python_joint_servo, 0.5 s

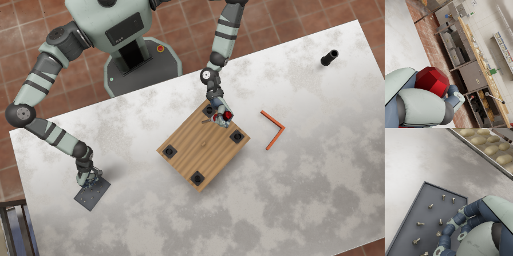R joints 117 57 30 98 49 29 40, 512 -466 35, 41 15 -90, 10 -99 -12, 0, tips 15 33 90, 16 44 91, 5 37 56, -8 35 50. L joints 121 35 41 109 -16 47 50, 640 81 334, 60 -76 24, -78 -50 37, 0, tips 30 -53 87, 16 -29 61, 5 -28 60, -7 -25 56. Torso joints 677. Base. Camera 725 -89 1418, -13 8 -99, 55 83 0
right.servo_j([2.034, 0.995, 0.526, 1.714, 0.863, 0.507, 0.703])
right.gripper.move(0.000)
right.move_thumb(0.015, 0.033, 0.090)
right.move_index(0.016, 0.044, 0.091)
right.move_middle(0.005, 0.037, 0.056)
right.move_ring(-0.008, 0.035, 0.050)
left.servo_j([2.117, 0.606, 0.710, 1.907, -0.288, 0.829, 0.877])
left.gripper.move(0.000)
left.move_thumb(0.030, -0.053, 0.087)
left.move_index(0.016, -0.029, 0.061)
left.move_middle(0.005, -0.028, 0.060)
left.move_ring(-0.007, -0.025, 0.056)
torso.move(0.677)
base.move(0.000, 0.000, 0.000)

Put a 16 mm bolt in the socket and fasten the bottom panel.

right.servo_j([2.207, 1.021, 0.558, 1.906, 0.895, 0.514, 0.668])
right.move_thumb(0.015, 0.035, 0.089)
right.move_index(0.016, 0.042, 0.090)
left.servo_j([1.843, 0.344, 1.101, 1.655, 0.111, 0.856, 1.419])
left.move_thumb(0.028, -0.063, 0.080)
left.move_index(0.017, -0.037, 0.044)
left.move_middle(0.005, -0.037, 0.047)
left.move_ring(-0.008, -0.035, 0.041)
